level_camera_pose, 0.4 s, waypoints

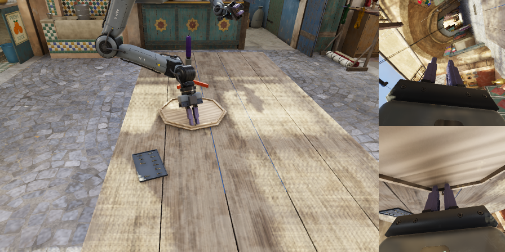R 25 566 920, 19 89 -41, 93 -4 36, 16. L 263 185 1434, 5 -21 -98, 60 79 -14, 27. Base. Camera 595, 0 54 84, 100 -1 0
R506641480519589459593496536016 L566546609505479402560579486027 B500500500

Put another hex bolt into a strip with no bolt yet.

R506639480519589459593496536016
